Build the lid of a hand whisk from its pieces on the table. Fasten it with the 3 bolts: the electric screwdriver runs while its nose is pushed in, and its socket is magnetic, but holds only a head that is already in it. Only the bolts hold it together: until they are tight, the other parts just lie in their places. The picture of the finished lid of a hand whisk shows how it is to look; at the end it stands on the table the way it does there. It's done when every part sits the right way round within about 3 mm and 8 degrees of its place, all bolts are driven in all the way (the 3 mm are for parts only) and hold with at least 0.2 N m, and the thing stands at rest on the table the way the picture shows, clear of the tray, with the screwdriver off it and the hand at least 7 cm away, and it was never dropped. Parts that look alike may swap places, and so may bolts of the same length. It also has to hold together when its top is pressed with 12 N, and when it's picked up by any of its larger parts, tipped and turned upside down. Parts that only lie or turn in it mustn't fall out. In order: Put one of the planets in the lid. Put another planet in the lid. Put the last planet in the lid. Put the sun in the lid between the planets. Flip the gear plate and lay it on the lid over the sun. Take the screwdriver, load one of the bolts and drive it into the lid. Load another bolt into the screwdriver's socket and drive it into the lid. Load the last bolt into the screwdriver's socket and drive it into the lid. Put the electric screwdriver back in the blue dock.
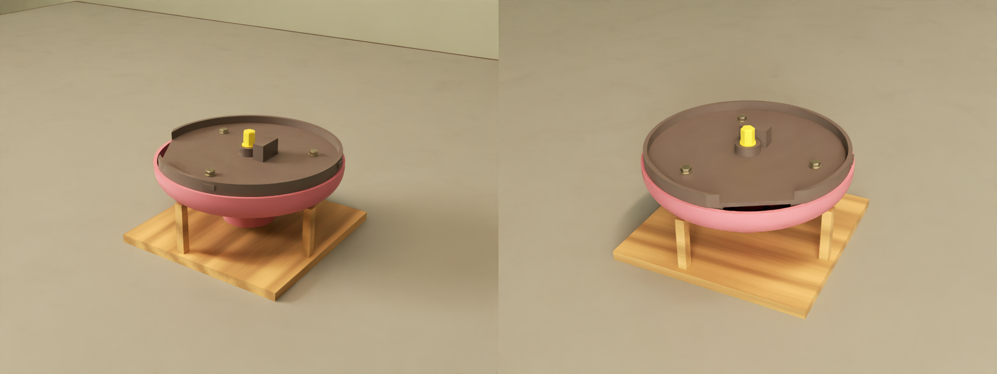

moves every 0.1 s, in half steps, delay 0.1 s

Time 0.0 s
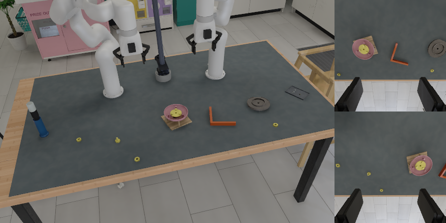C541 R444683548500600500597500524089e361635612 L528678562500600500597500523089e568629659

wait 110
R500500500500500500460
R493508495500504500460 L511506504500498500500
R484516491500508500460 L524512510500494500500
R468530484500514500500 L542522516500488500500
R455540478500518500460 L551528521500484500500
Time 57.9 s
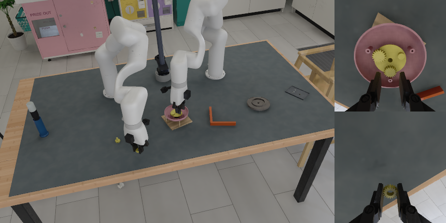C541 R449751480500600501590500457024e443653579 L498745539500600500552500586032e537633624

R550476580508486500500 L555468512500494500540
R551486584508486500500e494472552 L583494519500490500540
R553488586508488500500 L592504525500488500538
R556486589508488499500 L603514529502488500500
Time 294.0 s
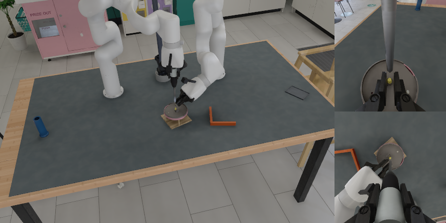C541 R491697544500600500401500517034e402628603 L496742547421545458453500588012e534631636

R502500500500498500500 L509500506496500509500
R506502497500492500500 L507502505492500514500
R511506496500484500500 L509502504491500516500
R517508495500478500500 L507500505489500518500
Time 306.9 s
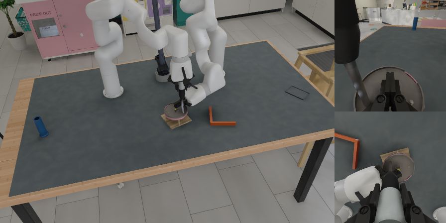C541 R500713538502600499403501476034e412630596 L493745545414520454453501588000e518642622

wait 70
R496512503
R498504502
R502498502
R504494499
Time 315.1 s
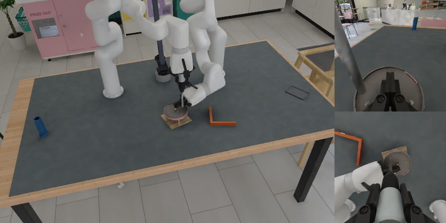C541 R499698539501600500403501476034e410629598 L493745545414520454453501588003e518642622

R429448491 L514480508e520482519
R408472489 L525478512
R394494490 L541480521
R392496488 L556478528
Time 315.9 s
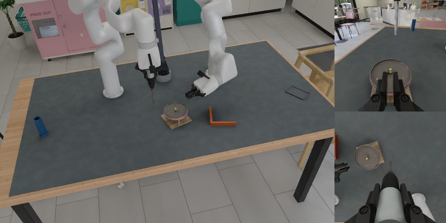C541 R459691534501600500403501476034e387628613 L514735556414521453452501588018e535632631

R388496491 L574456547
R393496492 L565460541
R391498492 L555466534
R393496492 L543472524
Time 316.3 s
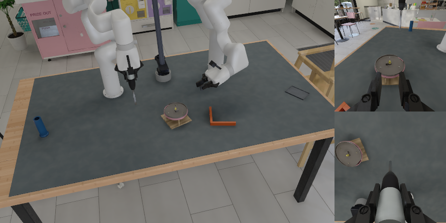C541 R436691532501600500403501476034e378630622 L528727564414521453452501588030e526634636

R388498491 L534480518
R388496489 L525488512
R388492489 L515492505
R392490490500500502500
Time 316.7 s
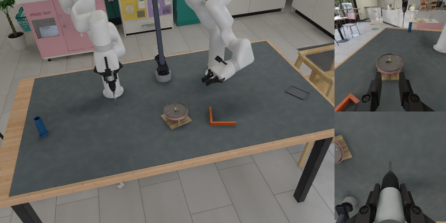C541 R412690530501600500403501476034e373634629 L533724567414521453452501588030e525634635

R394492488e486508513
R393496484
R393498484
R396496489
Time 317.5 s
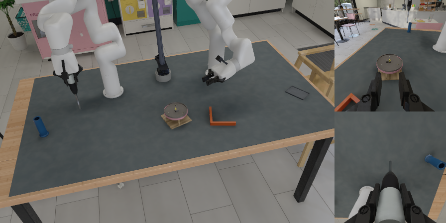C541 R366689525500600500403500476034e371635631 L533724567414521454453501588030e526634635

R391498492
R393498496
R385498495
R390502490e500490459
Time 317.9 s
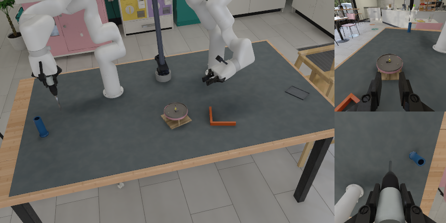C541 R343690524500600500403500476034e371633626 L533724567414521454453501588030e526634635

R396504487500500502500
R400506489
R414504488
R429504491e507494452
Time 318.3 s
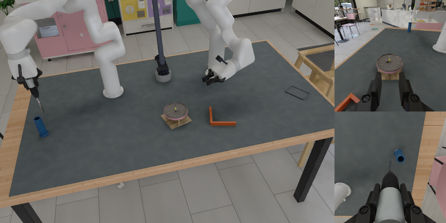C541 R322691522500600501403500476034e373631615 L533724567414521454453501588030e526634635

R450506493
R475512497
R493512495
hold
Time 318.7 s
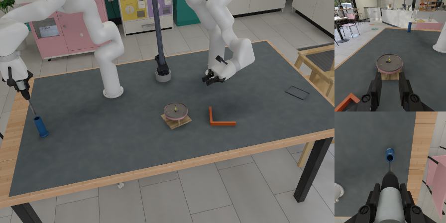C541 R315693521500600500403500476034e373630610 L533724567414521454453501588030e526634635

R500500500
hold
hold
hold
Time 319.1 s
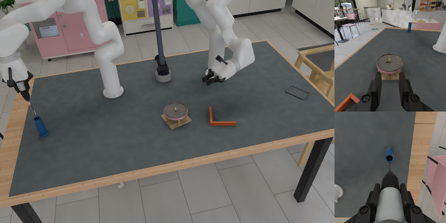C541 R315693521500600500403500476034e373630610 L533724567414521454453501588030e526634635

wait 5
R501508496
R502520489
R502540489
R499552494
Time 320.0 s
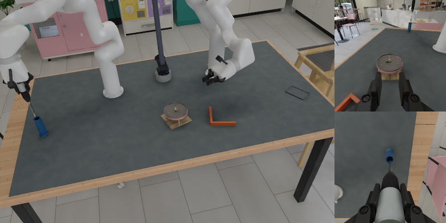C541 R315696519500600500403500476034e373630608 L533724567414521454453501588030e526634635

R498564500
R500564500
R500562500
R498556500
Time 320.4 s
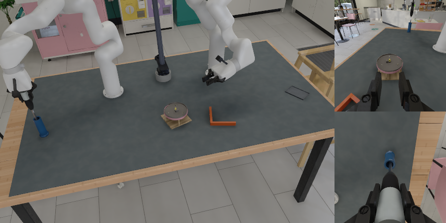C541 R315710519500600501403500476034e372631608 L533724567414521454453501588030e526634635

R500544500
R502534500
R502526500
R500524500
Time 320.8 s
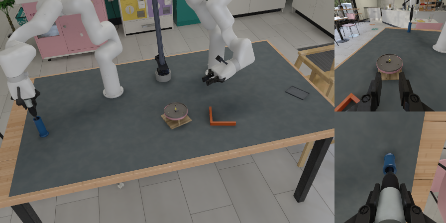C541 R315719519500600500403500476034e369632608 L533724567414521454453501588030e526634635

R500518500
R502514500
R500510500
R500508500
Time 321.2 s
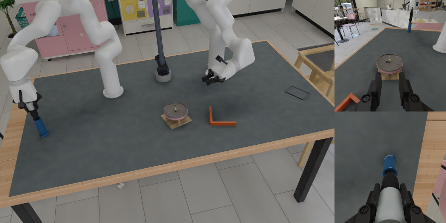C541 R315723519500600500403500476034e368632608 L533724567414521454453501588030e526634635

R500504500
hold
R498502502
hold
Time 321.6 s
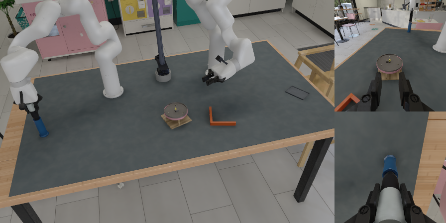C541 R315724519500600500403500476034e367632608 L533724567414521454453501588030e526634635

hold
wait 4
R500500500500500500522
hold
hold
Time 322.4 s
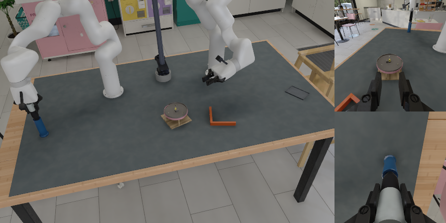C541 R315725519500600500403500476034e367632608 L533724567414521454453501588030e526634635

hold
R500500500
hold
hold
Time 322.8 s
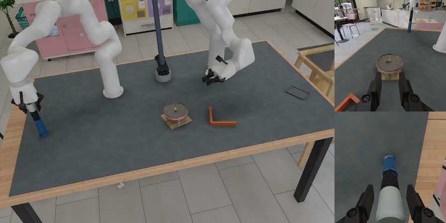C541 R315725519500600500403500476056e367632608 L533724567414521454453501588030e526634635

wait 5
R500492500
R502480498
R499466496
R499454496
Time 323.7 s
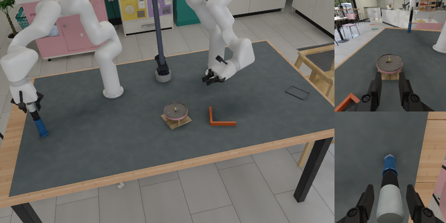C541 R315722519500600500403500476056e368632608 L533724567414521454453501588030e526634635

R496444501
R498440502
R501446504
R502456502
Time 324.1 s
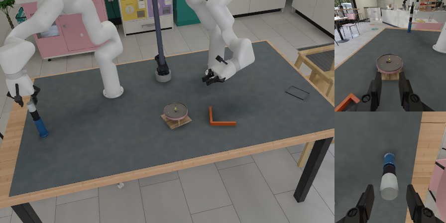C541 R315710519499600500403499476056e372631608 L533724567414521454453501588030e526634635

R504468499
R502478500
R500486500
hold
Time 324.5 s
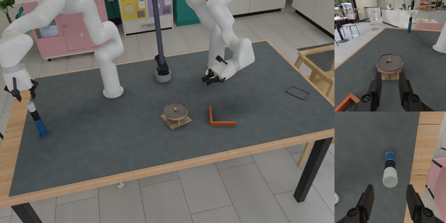C541 R315704519499600500403499476056e373630609 L533724567414521454453501588030e526634635

hold
hold
hold
hold
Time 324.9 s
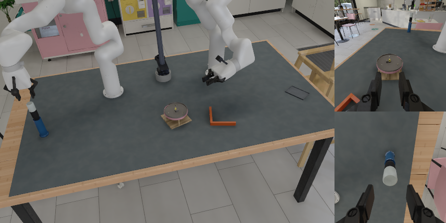C541 R315704519500600500403500476056e373630608 L533724567414521454453501588030e526634635

hold
hold
hold
hold
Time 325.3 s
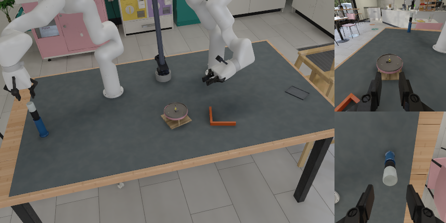C541 R315704519500600500403500476056e373630608 L533724567414521454453501588030e526634635

hold
hold
hold
hold
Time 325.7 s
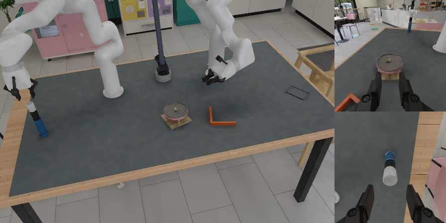C541 R315704519500600500403500476056e373630608 L533724567414521454453501588030e526634635

done
